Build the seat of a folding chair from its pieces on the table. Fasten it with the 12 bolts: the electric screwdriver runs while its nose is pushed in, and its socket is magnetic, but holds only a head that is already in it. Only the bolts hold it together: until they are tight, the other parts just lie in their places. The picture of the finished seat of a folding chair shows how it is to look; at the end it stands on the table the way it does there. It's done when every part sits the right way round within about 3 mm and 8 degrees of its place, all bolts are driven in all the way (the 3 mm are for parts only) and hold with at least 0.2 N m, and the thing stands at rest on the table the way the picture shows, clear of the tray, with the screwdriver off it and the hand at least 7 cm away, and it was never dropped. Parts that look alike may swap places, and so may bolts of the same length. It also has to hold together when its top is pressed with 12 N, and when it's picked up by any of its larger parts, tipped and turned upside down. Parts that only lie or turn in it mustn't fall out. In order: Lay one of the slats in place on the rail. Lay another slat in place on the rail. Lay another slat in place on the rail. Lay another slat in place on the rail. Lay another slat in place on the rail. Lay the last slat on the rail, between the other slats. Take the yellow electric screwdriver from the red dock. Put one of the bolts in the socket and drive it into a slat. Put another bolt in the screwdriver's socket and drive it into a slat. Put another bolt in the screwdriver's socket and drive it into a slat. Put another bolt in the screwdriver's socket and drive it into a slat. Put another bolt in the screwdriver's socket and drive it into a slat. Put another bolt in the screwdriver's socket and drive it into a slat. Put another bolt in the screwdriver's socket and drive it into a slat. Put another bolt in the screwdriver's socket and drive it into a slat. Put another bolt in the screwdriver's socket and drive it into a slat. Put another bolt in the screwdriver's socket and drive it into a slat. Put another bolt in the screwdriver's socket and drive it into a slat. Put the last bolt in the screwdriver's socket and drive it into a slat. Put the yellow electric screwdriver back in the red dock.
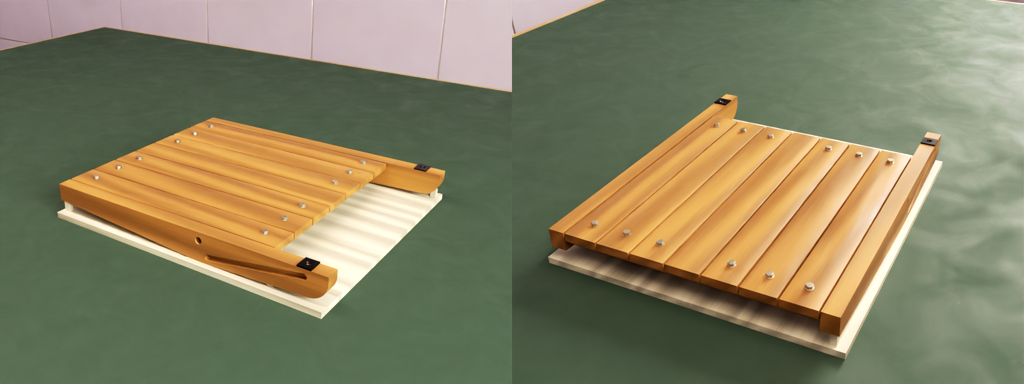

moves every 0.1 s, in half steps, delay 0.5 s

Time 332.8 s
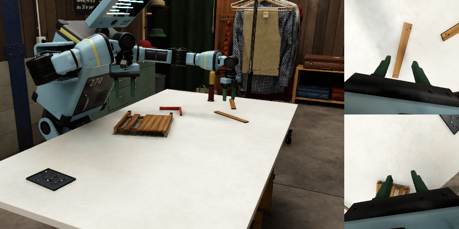C517 R456578573500600500406500466050e391546538 L585615716500600501581500559057e513559742

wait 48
L500502500500500500496
L496518505
L492540511500500500490
L488564519
L485580524
L486574519e492530527
Re498496499 L488556509
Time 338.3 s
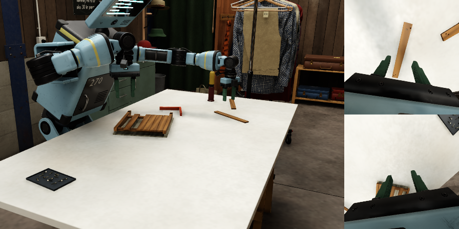C517 R456578573500600500406500466050e392546538 L585615716500600501581500559053e513560743

L493538502
L498528499500500500503
L500522497
L500516497500500500497
L500506500
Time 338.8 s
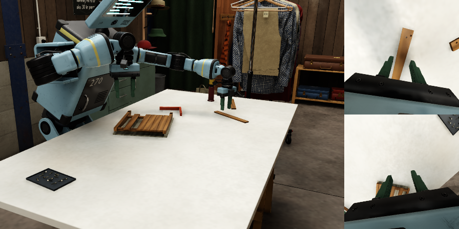C517 R456578573500600500406499466050e392546538 L581633721500600501581500559044e511568749

hold
hold
hold
hold
hold
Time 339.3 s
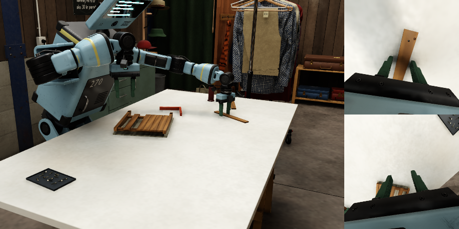C517 R456578573500600500406500466050e391545538 L581639720500600501581500559042e511570748

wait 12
L500500503
L500498503
hold
L500498500500500500460
L500498500500500500460
L500500500500500500465
hold
R502502501501502498500 L500494500
R508502506508508493500 L498474499
